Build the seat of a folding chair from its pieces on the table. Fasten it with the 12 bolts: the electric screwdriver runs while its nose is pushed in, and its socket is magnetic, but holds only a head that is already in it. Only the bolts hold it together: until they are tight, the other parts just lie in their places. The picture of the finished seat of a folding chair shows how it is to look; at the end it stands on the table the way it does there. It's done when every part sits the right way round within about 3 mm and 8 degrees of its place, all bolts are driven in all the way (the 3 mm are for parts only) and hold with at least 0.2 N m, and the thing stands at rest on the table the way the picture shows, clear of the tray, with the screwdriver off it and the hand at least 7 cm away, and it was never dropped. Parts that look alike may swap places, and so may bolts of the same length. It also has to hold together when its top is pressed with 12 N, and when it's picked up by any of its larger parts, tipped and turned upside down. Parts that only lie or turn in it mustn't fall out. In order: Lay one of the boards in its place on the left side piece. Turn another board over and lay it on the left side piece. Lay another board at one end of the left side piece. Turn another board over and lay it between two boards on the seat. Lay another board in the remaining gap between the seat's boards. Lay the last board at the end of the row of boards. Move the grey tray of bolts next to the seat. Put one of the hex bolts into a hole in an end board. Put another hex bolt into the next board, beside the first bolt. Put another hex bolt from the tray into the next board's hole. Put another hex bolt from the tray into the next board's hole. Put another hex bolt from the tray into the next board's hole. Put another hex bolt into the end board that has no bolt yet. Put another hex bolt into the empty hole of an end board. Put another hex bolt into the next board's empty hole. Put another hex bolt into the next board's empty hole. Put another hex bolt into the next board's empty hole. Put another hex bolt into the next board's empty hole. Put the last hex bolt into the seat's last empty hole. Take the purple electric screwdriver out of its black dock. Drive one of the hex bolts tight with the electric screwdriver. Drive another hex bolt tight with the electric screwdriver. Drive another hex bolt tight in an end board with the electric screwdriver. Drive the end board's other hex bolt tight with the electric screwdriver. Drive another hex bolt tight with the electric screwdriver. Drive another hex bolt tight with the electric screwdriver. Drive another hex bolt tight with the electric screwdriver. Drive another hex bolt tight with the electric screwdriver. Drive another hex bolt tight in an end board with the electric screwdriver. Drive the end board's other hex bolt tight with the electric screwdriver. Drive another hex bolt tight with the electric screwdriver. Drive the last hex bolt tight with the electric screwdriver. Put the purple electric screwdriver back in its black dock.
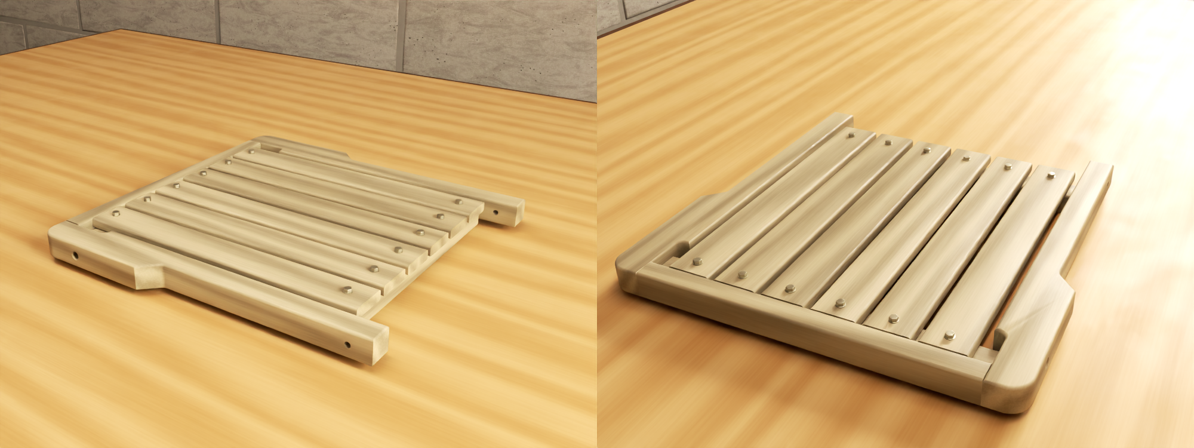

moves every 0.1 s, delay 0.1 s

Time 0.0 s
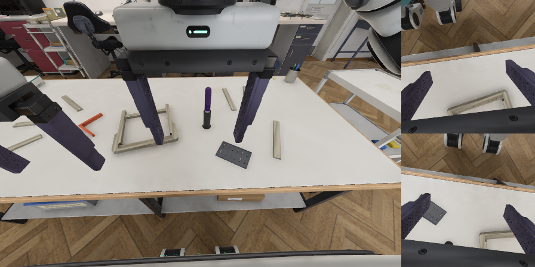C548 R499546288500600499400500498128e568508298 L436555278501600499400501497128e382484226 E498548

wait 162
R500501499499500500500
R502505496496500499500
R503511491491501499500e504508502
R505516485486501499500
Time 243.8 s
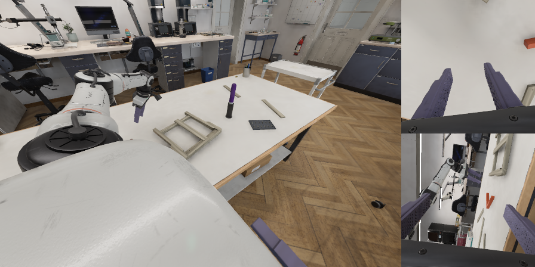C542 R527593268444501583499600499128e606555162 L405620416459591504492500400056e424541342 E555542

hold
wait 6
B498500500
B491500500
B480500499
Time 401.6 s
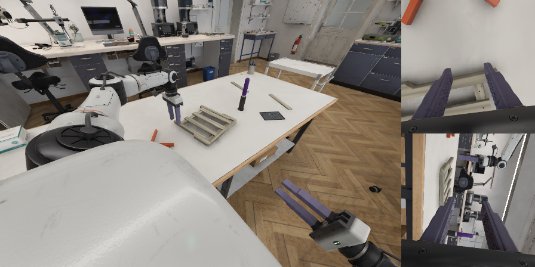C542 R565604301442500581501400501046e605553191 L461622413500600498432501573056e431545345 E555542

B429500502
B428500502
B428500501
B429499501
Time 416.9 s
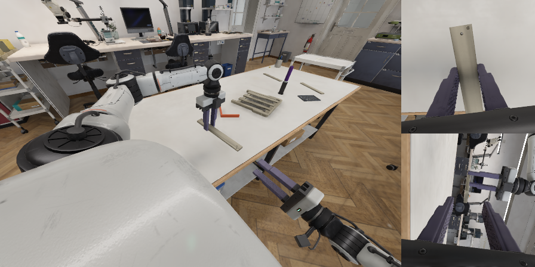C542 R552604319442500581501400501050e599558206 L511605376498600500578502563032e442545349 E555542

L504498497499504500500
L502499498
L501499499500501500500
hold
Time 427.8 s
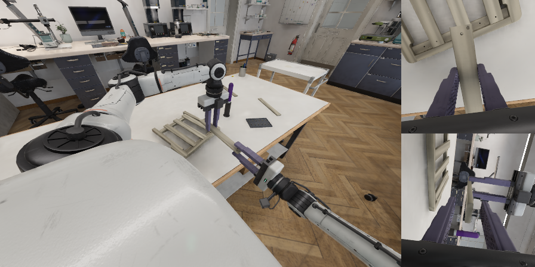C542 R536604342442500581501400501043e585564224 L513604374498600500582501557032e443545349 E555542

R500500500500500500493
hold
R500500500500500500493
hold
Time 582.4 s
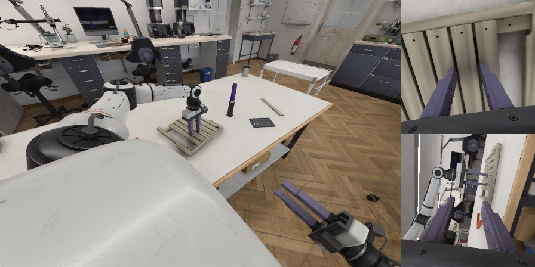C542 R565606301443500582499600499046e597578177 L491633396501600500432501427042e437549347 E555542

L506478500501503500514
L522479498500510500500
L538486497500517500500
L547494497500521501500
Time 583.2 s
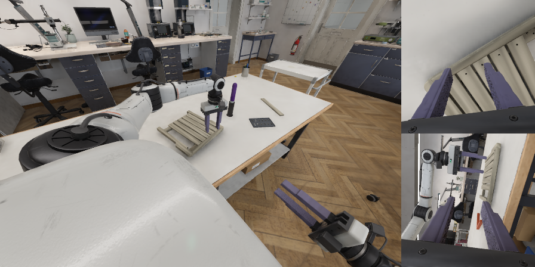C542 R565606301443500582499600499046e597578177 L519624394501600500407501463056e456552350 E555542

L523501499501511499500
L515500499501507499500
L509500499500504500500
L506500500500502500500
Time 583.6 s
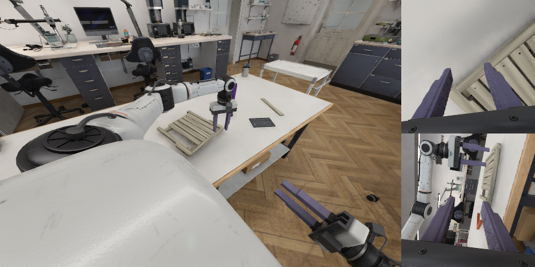C542 R565605301443500582499600499046e598578176 L528624394502600500403502477056e467552350 E555542

L504500500500502500500
hold
hold
hold
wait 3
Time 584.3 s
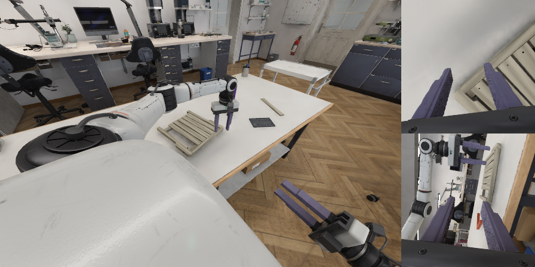C542 R565605301443500582499600499046e597578176 L530624394501600500402501480056e469552350 E555542

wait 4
B505500500
B512500500
B520500500
B527500499
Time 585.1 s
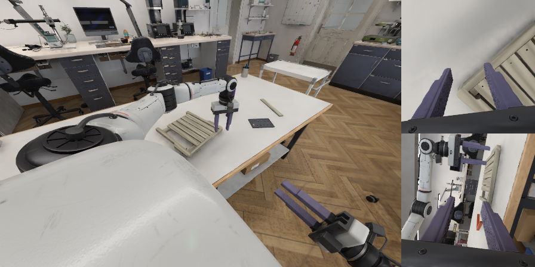C542 R565605301443500582499600499046e597578176 L530624394502600500402501480056e468552350 E555542

R501500500 L501500500 B535500499
L502500500 B542500499
B548500499
B552500499
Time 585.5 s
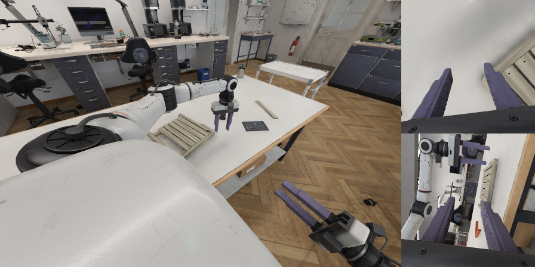C542 R565605301443500582499600499046e595578175 L530624394502600500402501480056e467552349 E555542

B557500499
B562500499
R501501500 L501501500 B565500498
B567500498
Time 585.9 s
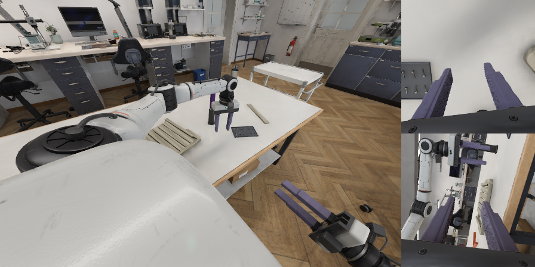C542 R565605301443500582499600499046e595578174 L530623394501600500402501480056e466552348 E555542

B569500499
B570500499
B569500498
B568500498
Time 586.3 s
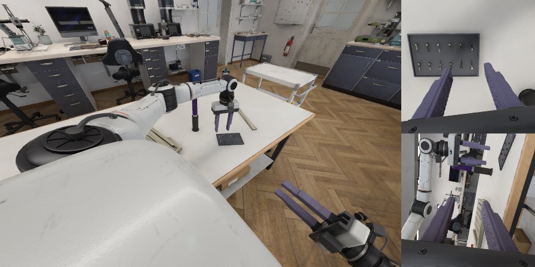C542 R565606300443500582499600499046e594578174 L530624393501600500402501480056e466552348 E555542

B566499499
B563499499
B560500499
B555500499
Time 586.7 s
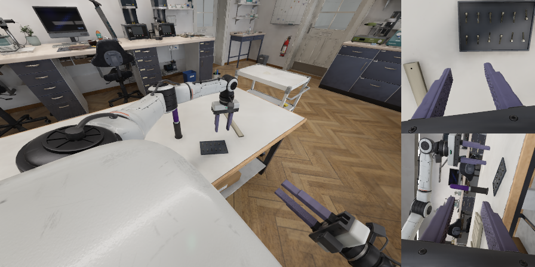C542 R565606300443500582499600499046e595578175 L530624393501600500402501480056e466552348 E555542

B550500499
B544500499
B538500499
L499500500 B531500499
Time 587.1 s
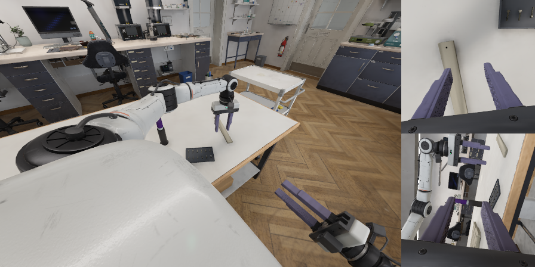C542 R565606300443500582499600499046e596578175 L530624393501600500402501480056e467552349 E555542

B524500499
R499499500 B516500500
L498499500 B508500500
R498499500
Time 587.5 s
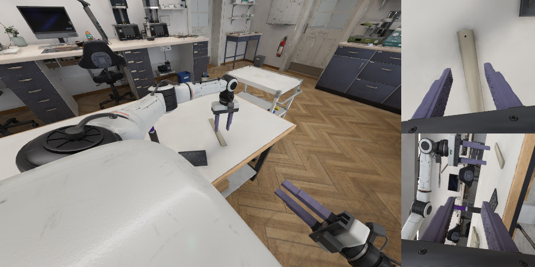C542 R565606301443500582499600499046e597578176 L530624393501600500402501480056e468552350 E555542

hold
hold
hold
hold
hold
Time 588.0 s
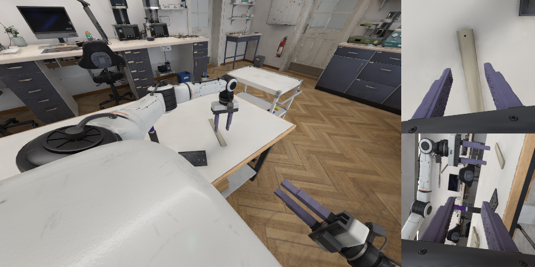C542 R565605301443500582499600499046e597578176 L530624394501600500402501480056e469552350 E555542

hold
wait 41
L499504501500500500496
L498513503
L498521504500499500500
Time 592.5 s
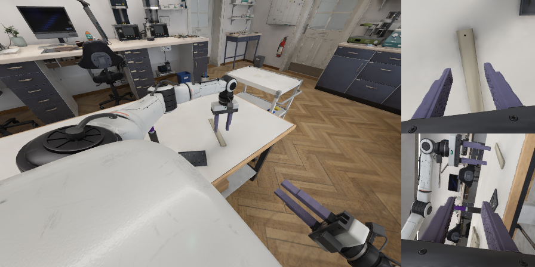C542 R565605301443500582499600499046e597578177 L529625394501600500402501480056e469553350 E555542

L497524504500499500506
L497521503
L499516502
L500512501
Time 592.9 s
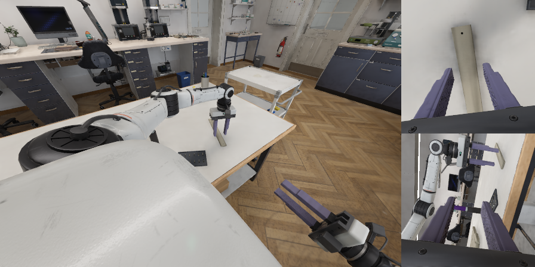C542 R565605301443500582499600499046e597578176 L528635395501600499402501479052e470556349 E555542

L500508500
L500506500
L500504500
L500502500
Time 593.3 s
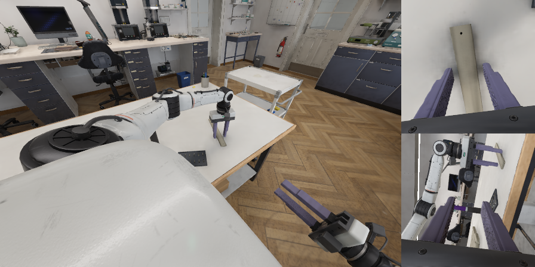C542 R565605301443500582499600499046e597578176 L528638396501600500402501479052e471558348 E555542

L500501500
hold
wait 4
L500500500500500500494
hold
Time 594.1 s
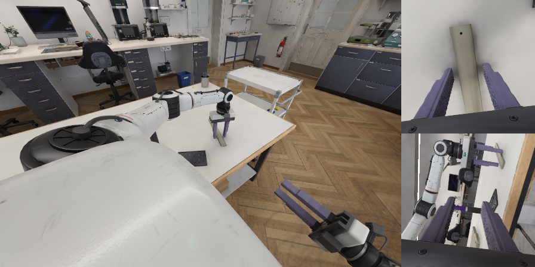C542 R565605301443500582499600499046e597578176 L528639396501600500402501479052e471558348 E555542

hold
L500500500500500500494
hold
L500500500500500500494
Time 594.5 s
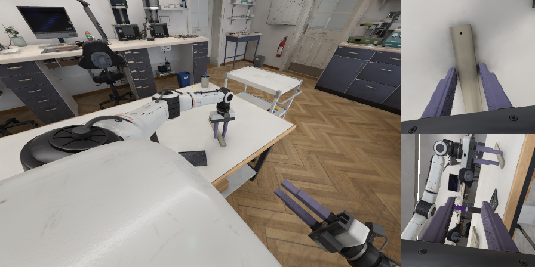C542 R565605301443500582499600499046e597578176 L528639396501600500402501479040e471558348 E555542

hold
L500500500500500500494
hold
L500500500500500500494
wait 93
L500495500
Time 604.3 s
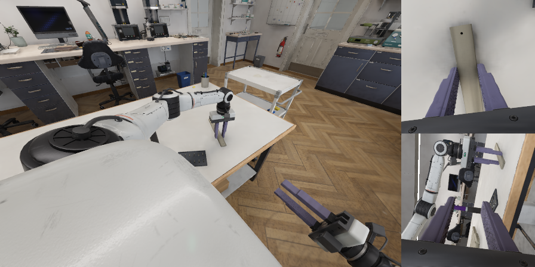C542 R565605301443500582499600499046e597578176 L528639396501600500402501479033e471558348 E555542

L500484500
L500473495500498500500
L500468482500494500500
L501469469500490500500
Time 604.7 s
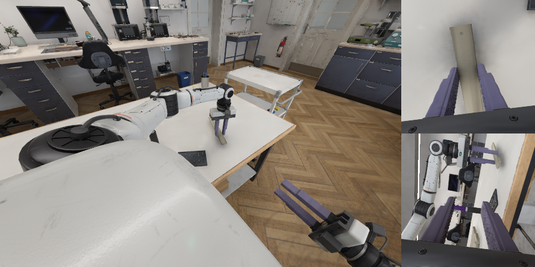C542 R565605301443500582499600499046e597578176 L528632395501600500403501478033e469556349 E555542

L502474460499487500500e478489503
L502479454499485500500
L502481452499485501500
L502482452499485500500
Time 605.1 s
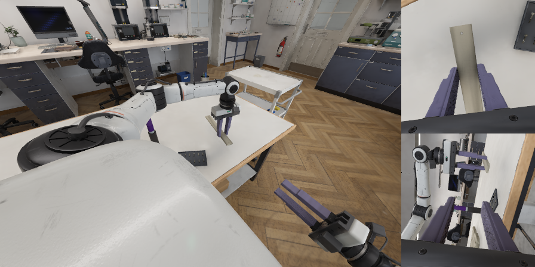C542 R565605301443500582499600499046e597578176 L529620378502600501408502460033e459551350 E555542

L502482452499484500500
L502483452498485500500
L502483455498486500500
L501485460499487501500
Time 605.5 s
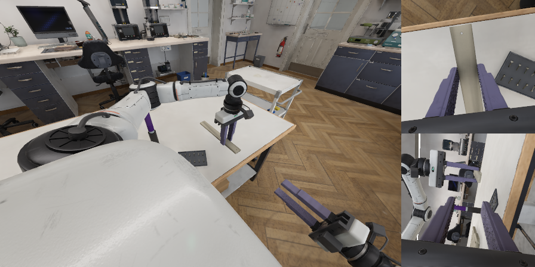C542 R565605301443500582499600499046e598578176 L530612357502600501420502440033e455550350 E555542

L502489470499490501500
L502492479499493500500
L501495486499496500500
L500496491500498500500
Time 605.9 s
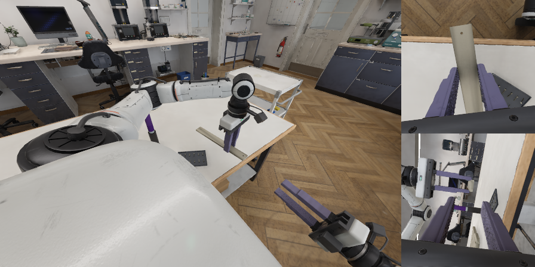C542 R565605301443500582499600499046e597578176 L531606344502600501430502428033e456550351 E555542

L501498494500499500500
L501499497500499500500
hold
hold
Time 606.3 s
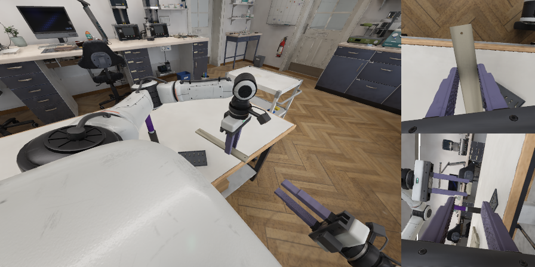C542 R565605301443500582499600499046e598578176 L531605341502600501432502426033e457550351 E555542

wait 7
B498500500
B493500500
L499499499 B487500501
B479500501
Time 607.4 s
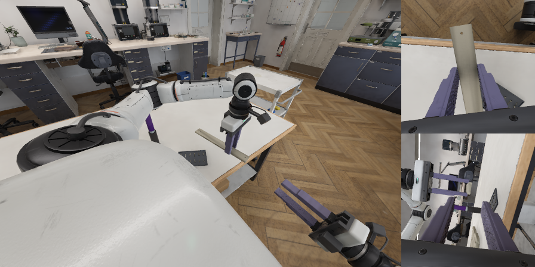C542 R565605301443500582499600499046e597578176 L531606341501600501432501426033e457550350 E555542

L499499500 B472500501
R499499500 B465500501
B460500501
R499500500 L499500500 B454500502
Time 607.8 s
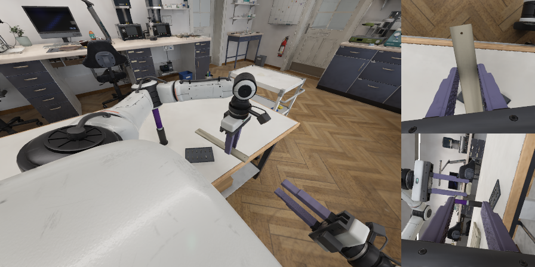C542 R565605301443500582499600499046e597578176 L531605341501600501432501426033e457550351 E555542

R499500500 B449500502
B444500502
B440500502
B436500502
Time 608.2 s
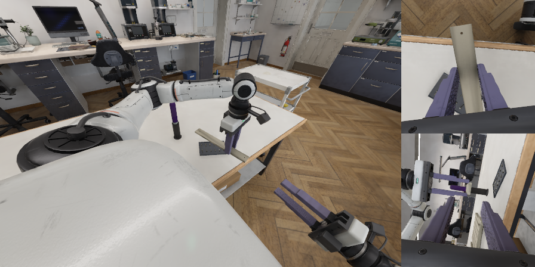C542 R565605301443500582499600499046e597578176 L530605341502600501432501426033e457550351 E555542

L499499500 B434500502
R499500500 B432500503
L499500500500499500500 B430499503
B429499502
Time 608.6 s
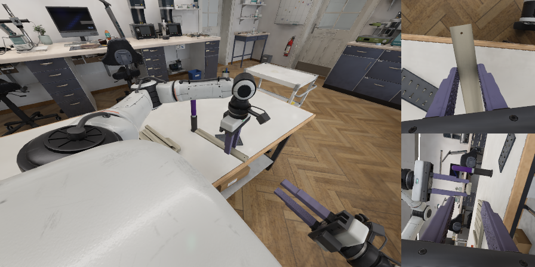C542 R565605301443500582499600499046e597578177 L530605341502600501432502426033e457550351 E555542

B430500502
B431500503
R500500501 B432500503
B434500502
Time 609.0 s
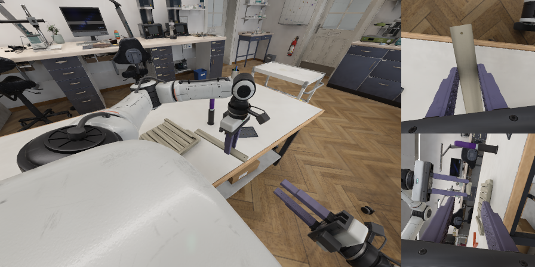C542 R565605301443500582499600499046e597578177 L530605341502600501433502426033e456550351 E555542

B437500502
L501500500 B441500502
B445500502
R501500500 B450500502
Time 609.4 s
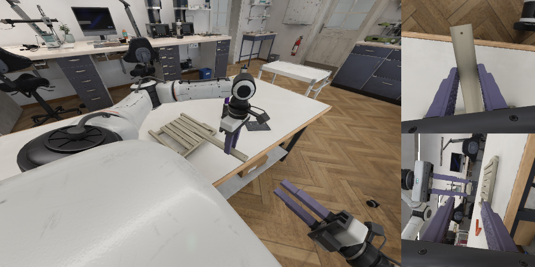C542 R565605301443500582499600499046e598578177 L530605341502600501433502426033e457550351 E555542

B455500502
R501501500 B461500501
R501501500 L501500500 B467500501
B473500501
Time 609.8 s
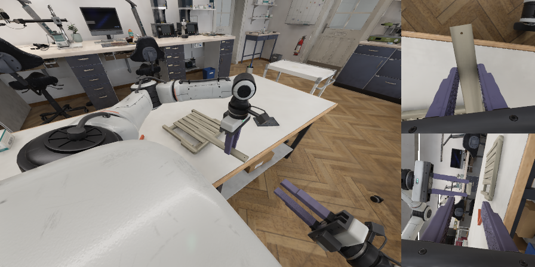C542 R565605301443500582499600499046e598578177 L530605341502600501433502426033e457550351 E555542

R501500500 B480500501
B487500501
R501501500 L502501500500501501500
R501501500
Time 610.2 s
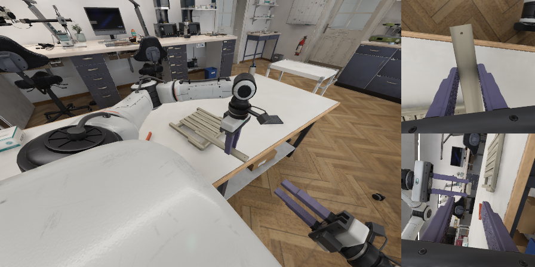C542 R565605301443500582499600499046e598578177 L531605341502600501433502426033e457550351 E555542

L501500501
hold
hold
hold
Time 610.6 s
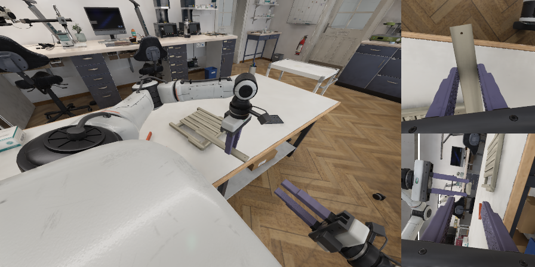C542 R565605301443500582499600499046e597578176 L531605341501600501432501426033e458550351 E555542

hold
hold
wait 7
L497502505
L490505514
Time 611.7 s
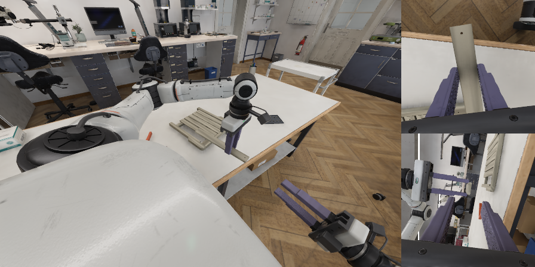C542 R565605301443500582499600499046e597578176 L531605341501600501432501426033e458550351 E555542

L483508524
L479510531
L476512536500501500500
L474513538
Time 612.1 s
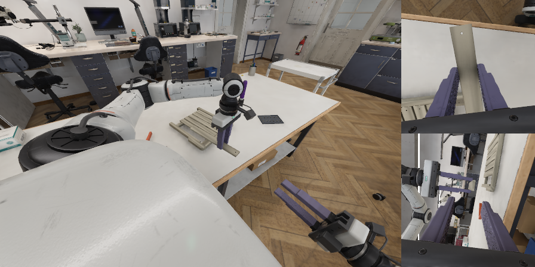C542 R565605301443500582499600499046e597578176 L523609352501600500432501427033e450549350 E555542

L473514539
L472514539
L472514539
L473513539501501500500
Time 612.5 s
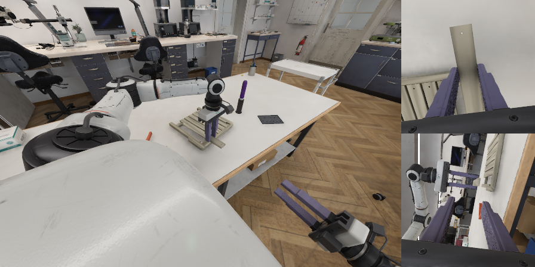C542 R565605301443500582499600499046e598578176 L511616370501600500432501427033e440548348 E555542

L474512538
L475511535
L479510529
L485507521
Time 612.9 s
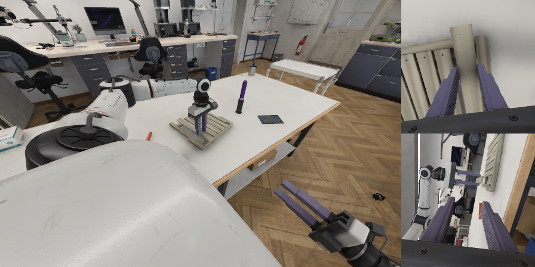C542 R565605301443500582499600499046e598578176 L499621386501600500431501428033e436547347 E555542

L490505514
L493503510
L496502506
L498501504
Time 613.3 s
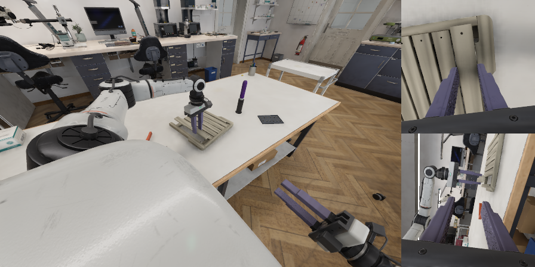C542 R565605301443500582499600499046e597578176 L495623392501600501431501428033e436548347 E555542

L498500502
hold
hold
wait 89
L501506501
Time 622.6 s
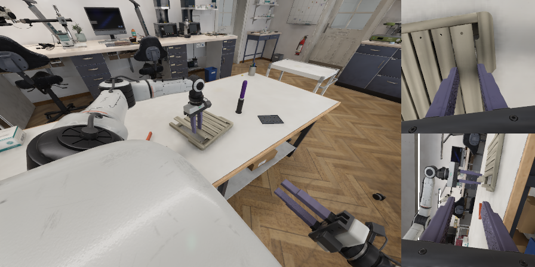C542 R565605301443500582499600499046e597578176 L494623392501600501431501428033e436548347 E555542

L501514501500501500500
L501517501
L502515501e504501501
L501510500
